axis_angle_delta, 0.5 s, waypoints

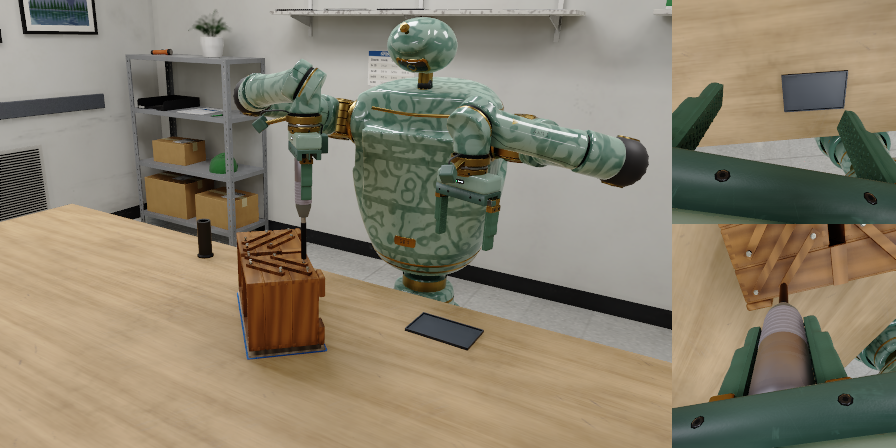R 524 -61 325, 0 1 -100, -71 -70 -1, 34. L 454 250 273, -1 0 -100, -34 -94 0, 100. Base. Camera 1439 567 626, -81 -49 -32, -52 85 2

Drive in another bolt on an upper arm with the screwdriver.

right position: 0.0 0.0 -0.6; rotation: -0.92 0.36 0.14 0.2; gripper: 2.5
left position: 0.0 0.0 0.0
